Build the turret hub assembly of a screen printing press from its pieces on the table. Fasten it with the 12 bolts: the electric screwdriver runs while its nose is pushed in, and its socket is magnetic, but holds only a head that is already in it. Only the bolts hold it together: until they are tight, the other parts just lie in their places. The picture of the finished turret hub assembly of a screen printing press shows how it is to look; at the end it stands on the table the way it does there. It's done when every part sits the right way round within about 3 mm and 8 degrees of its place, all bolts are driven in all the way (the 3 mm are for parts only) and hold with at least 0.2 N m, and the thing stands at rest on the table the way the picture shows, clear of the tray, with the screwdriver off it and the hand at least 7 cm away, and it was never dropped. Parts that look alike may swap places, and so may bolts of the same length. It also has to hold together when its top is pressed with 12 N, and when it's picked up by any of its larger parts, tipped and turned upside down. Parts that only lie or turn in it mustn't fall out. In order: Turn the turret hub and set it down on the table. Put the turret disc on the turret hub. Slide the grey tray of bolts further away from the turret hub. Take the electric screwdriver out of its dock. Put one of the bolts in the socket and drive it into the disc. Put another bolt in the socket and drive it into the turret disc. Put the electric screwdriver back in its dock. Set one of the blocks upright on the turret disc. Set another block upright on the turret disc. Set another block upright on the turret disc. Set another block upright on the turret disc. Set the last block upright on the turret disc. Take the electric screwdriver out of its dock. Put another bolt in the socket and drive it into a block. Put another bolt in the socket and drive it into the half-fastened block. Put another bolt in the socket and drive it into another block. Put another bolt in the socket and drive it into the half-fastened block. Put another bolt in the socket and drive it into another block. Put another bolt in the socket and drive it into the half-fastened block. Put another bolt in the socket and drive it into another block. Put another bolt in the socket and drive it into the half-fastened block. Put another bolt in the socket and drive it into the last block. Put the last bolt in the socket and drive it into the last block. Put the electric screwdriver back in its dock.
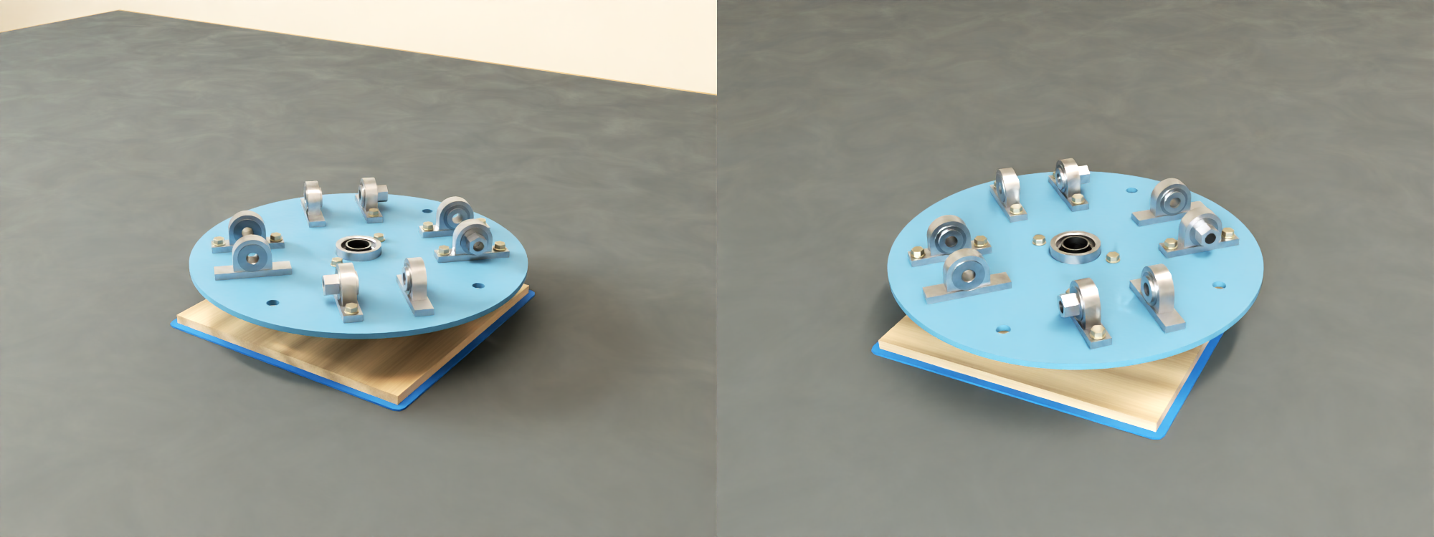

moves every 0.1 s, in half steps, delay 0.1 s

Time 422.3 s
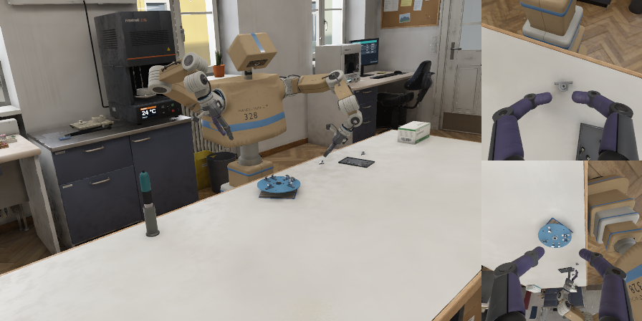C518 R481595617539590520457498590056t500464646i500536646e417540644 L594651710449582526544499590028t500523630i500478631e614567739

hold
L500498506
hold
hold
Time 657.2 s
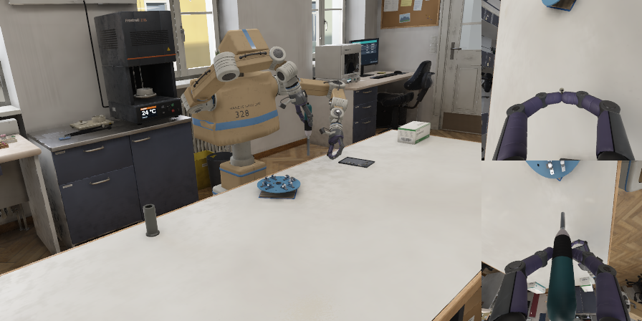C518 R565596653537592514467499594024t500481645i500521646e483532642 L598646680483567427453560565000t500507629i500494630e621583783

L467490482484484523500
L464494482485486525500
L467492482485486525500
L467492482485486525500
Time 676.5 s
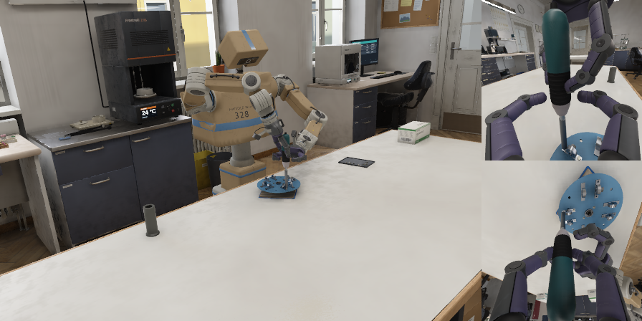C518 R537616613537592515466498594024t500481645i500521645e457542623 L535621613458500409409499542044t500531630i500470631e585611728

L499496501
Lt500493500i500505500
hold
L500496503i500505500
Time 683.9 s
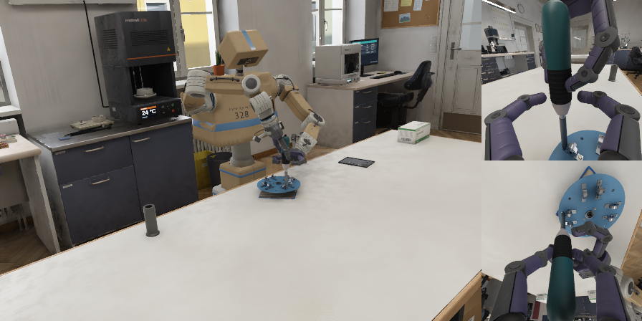C518 R537618613537592515466499594024t500481645i500521645e457544622 L535624612458500409409499542045t500531630i500470630e581615728

R500498503
R498494504
R498490504
R498490504
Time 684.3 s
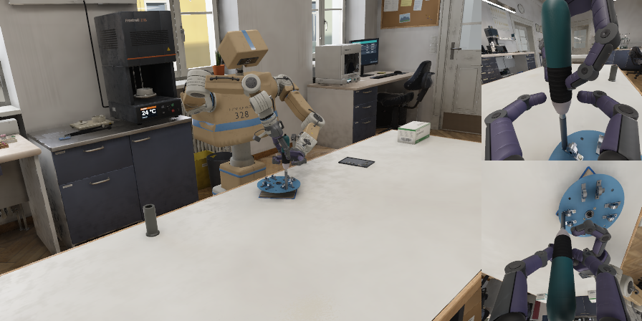C518 R537617613537592515466498594024t500481645i500521645e457544622 L535625612458500409409499542044t500531630i500470631e581615728

hold
R501492504
hold
hold
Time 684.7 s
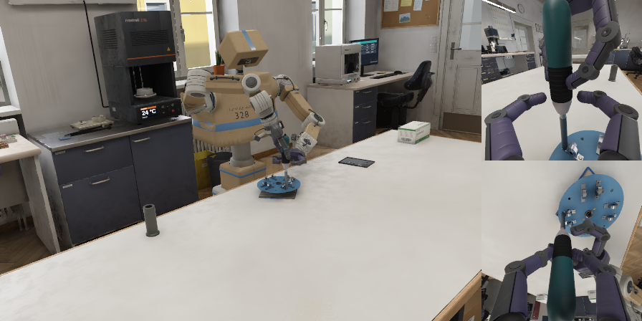C518 R537617613537592515466498594024t500481645i500521646e457544622 L535624612458500409409499542044t500531630i500470631e582615728

hold
hold
hold
hold
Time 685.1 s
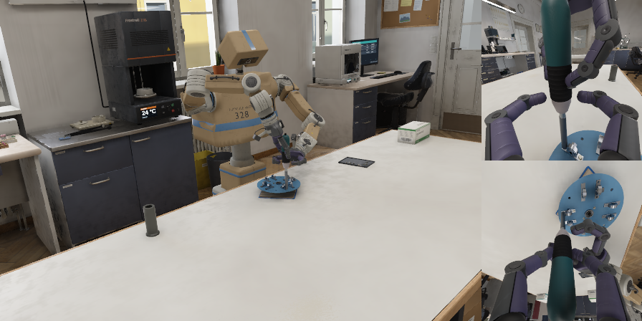C518 R537617613537592515466498594024t500481645i500521646e457544622 L535624612458500409409499542044t500531630i500470631e582615728

hold
hold
hold
hold
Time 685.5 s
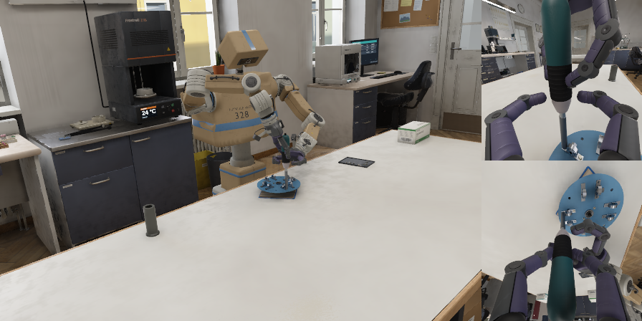C518 R537617613537592515466498594024t500481645i500521646e457544622 L535624612458500409409499542044t500531630i500470631e582615728

hold
hold
hold
hold
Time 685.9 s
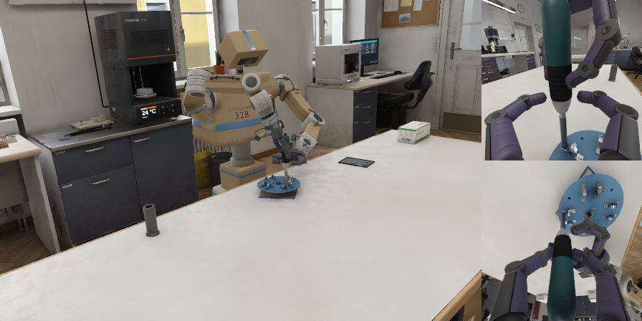C518 R537617613537592515466498594024t500481645i500521646e457544622 L535624612458500409409499542044t500531630i500470631e582615728

hold
hold
hold
hold
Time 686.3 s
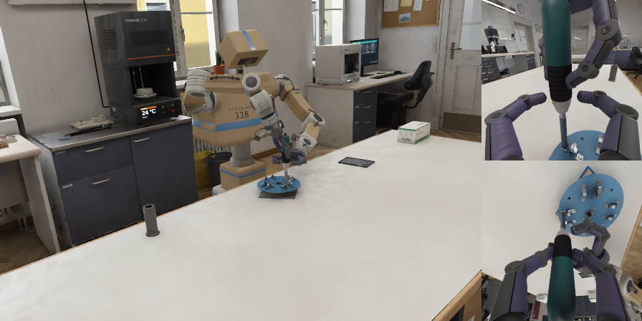C518 R537617613537592515466498594024t500481645i500521646e457544622 L535624612458500409409499542044t500531630i500470631e582615728

hold
hold
hold
hold
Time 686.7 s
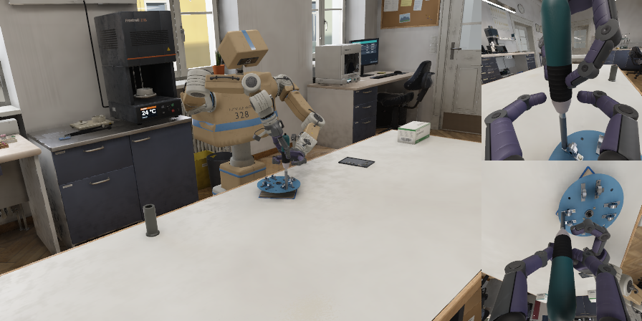C518 R537617613537592515466498594024t500481645i500521646e457544622 L535624612458500409409499542044t500531630i500470631e582615728

hold
hold
hold
hold
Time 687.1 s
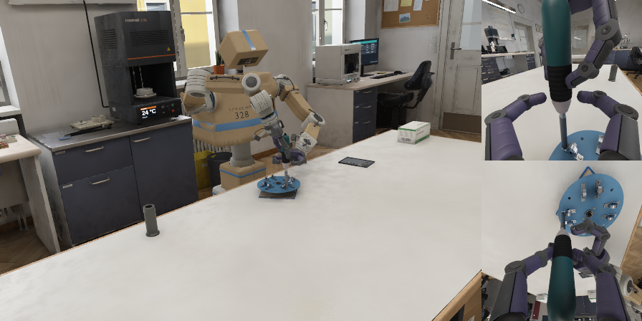C518 R537617613537592515466498594024t500481645i500521646e457544622 L535624612458500409409499542044t500531630i500470631e582615728

hold
hold
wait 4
L502496509
L509498527
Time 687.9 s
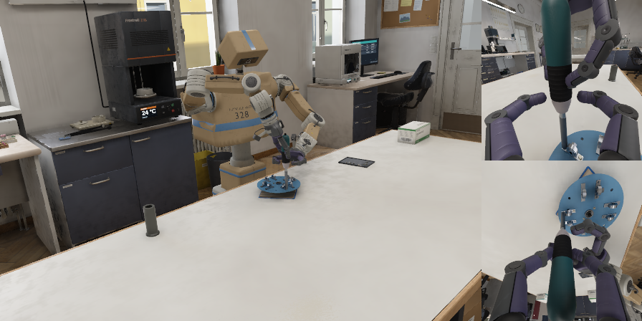C518 R537617613537592515466498594024t500481645i500521646e457544622 L535624612458500409409499542044t500531630i500470631e582615728

L521500546501500499500t500491500i500507500
L536502562503502494500t500486500i500512500
L548504570505502485500i500512500
L562506570510504469500t500492500i500512500e580462551
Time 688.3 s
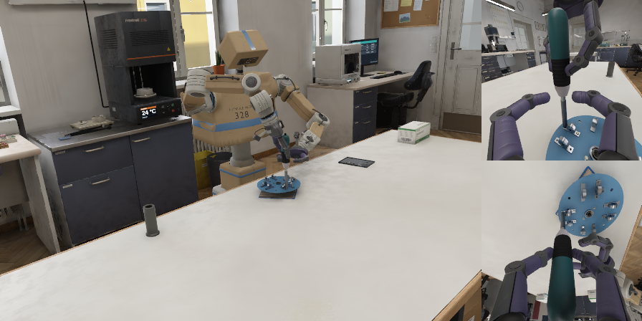C518 R537617613537592515466498594024t500481645i500521646e457544622 L541626622458503409409501542026t500520630i500478631e589616736

L571508565516506458500t500495500i500505500
L580510563519508453500t500495500i500505500
L581512561520510451500t500504499i500504498
L581512561522514453500t500498496i500514493e555416530
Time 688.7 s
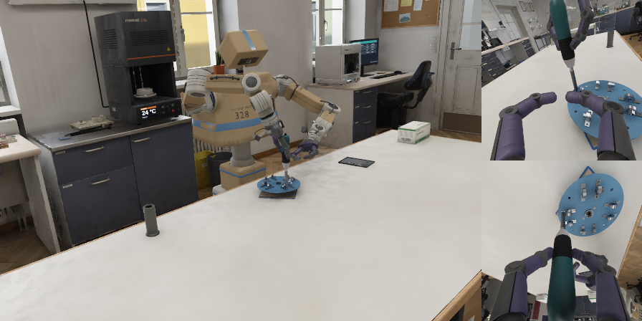C518 R537617613537592515466498594024t500481645i500521646e457544622 L556629636459527413415523547011t500513630i500486631e606606747

L580510560523516454500t500491493i500522487
L584510558523518454500t500487492i500521486
L583510560523520454500t500490496i500511494
L578510558523520457500t500501504i500490506
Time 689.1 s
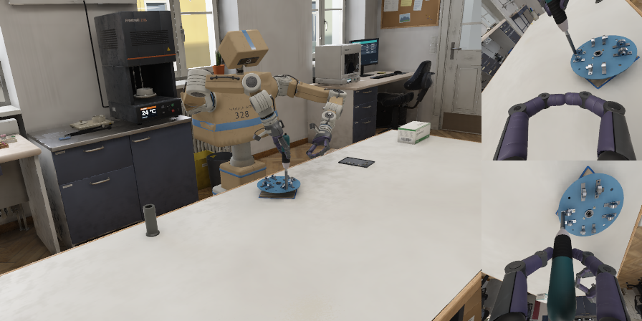C518 R537617613537592515466498594024t500481645i500521646e457544622 L573633649463553423432541561000t500510626i500498625e616590755

L574510559523522457500e513432505
L576510558524526458500i500492504
L581510561526528460500
L580512560528528463500
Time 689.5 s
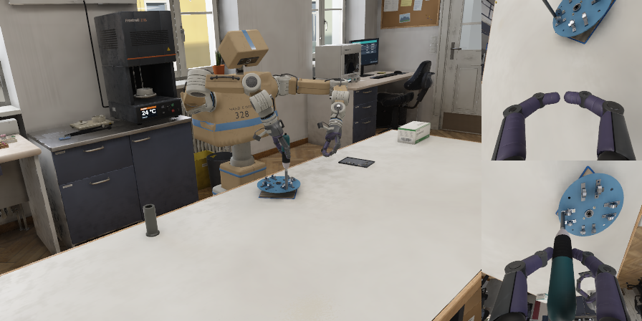C518 R537617613537592515466498594024t500481645i500521646e457543622 L590636662471574439458547578006t500512630i500489630e619577758

L577512557528528463500
L573510555528530466500
L576510558530534467500e484452465
L577510560532534470500
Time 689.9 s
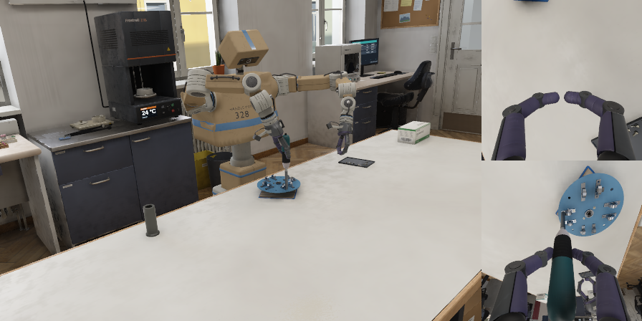C518 R537617613537592515466498594024t500481645i500521646e457543622 L606640675481590461488538592006t500512630i500489630e619567756

L578508558531534471500
Ri500459477 L576510555531534474500
L570514555531534477500
L565510549530532480500
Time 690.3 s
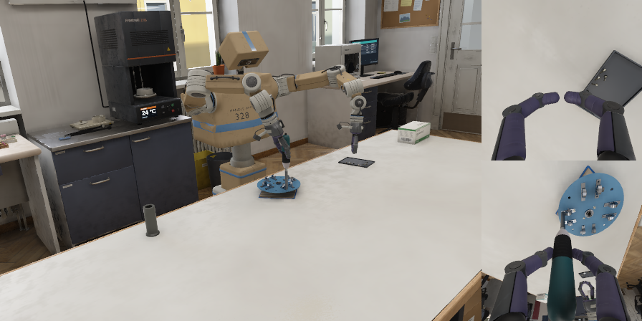C518 R537617613537592515466498594024t500481645i500521646e457544622 L623644688492598485518516597006t500512630i500489630e615560749

L559508543528528483500
L547512533522520485500
L532524525516516488500
L515532516
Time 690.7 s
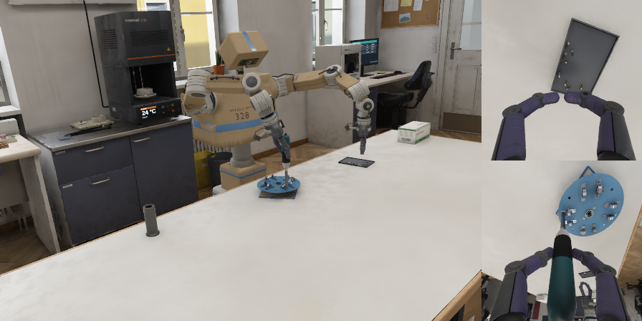C518 R537617613537592515466498594024t500481645i500521646e457544622 L636648697501600503536496593006t500512630i500489630e610560740

L504532507503502497500
L498526504
L497518503
hold
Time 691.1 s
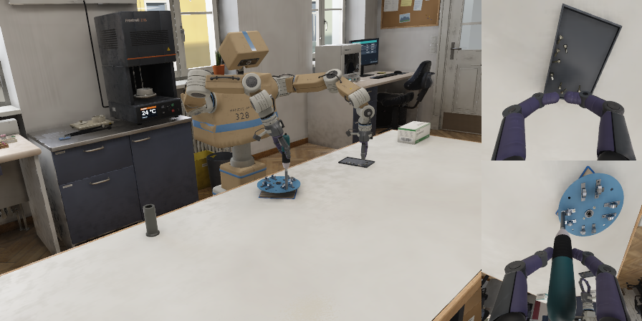C518 R537617613537592515466498594024t500481645i500521646e457544622 L637654698503600506538493592006t500512630i500489630e609564737

hold
hold
hold
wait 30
L494498503500506500500
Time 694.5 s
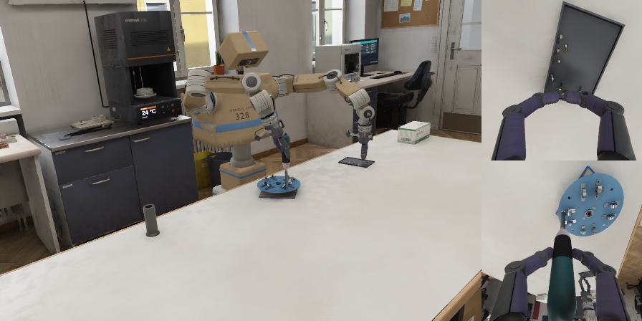C518 R537617613537592515466498594024t500481645i500521646e457544622 L637655698503600506538493592006t500512630i500489630e609565737

L484498501499522501500
L476496498500542503500
L466496496501560504500
L462496494501574504500
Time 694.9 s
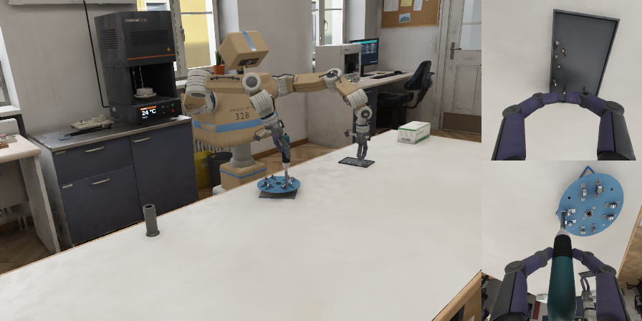C518 R537617613537592515466498594024t500481645i500521646e457544622 L634655697503600505558494581006t500512630i500489630e610564738

L466496496500578506500
L472496499500580506500e501502501
L477498499500580506500
L483500502500582506500e500506500
